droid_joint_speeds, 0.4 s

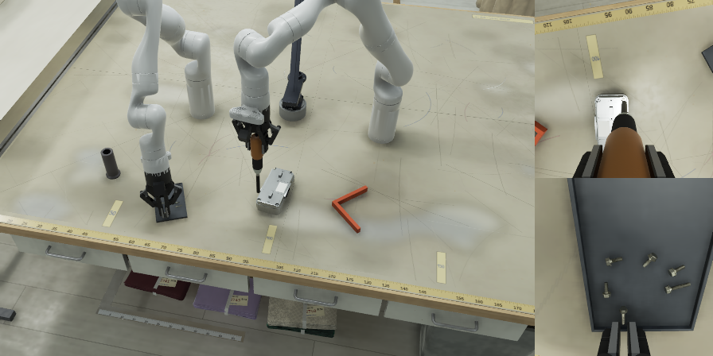R joints -6 41 -9 108 -2 16 25, 576 -293 39, 25 11 -96, -39 92 0, 6. L joints 38 35 -3 64 2 81 -31, 486 -18 277, 0 0 -100, -16 -99 0, 36. Camera 1592 259 1328, -68 -15 -72, -21 98 -1

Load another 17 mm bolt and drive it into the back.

[0.00, 0.05, 0.00, 0.01, 0.00, -0.06, 0.00, 0.91, 0.00, 0.00, 0.00, 0.00, 0.00, 0.00, 0.00, 0.99]
